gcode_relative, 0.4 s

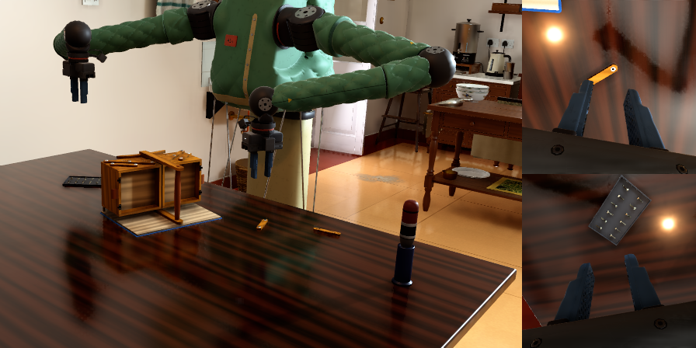R 675 -254 284, 0 0 -100, 0 100 0, 34. L 555 418 146, 0 0 -100, -92 39 0, 34. Camera 1955 1449 631, -78 -57 -27, -60 80 5

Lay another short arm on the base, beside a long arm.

T2 G91 G1 X-23.3 Y81.1 Z-31.2 A-0.1 B-0.1 C18.3 S34.2
